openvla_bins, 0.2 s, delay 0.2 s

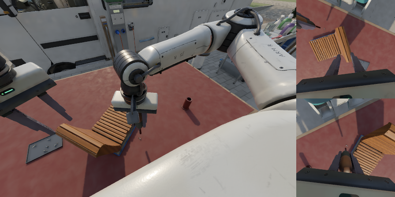R -38 102 411, 0 64 77, -100 -6 5, 33. L -271 75 301, 0 64 77, -53 65 -55, 42. Base. Head -25 50. Camera 550, 0 -64 -77

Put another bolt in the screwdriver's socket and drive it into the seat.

142 103 122 128 158 164 0 156 132 142 130 127 127 40 128 128 128 128 128
